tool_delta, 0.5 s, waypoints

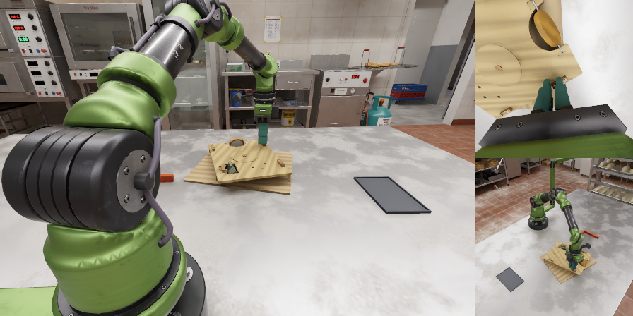R 81 256 686, 1 100 0, 18 0 98, 11. Camera 314, -1 43 90, 100 1 0

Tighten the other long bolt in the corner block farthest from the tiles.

R499496500500500423500
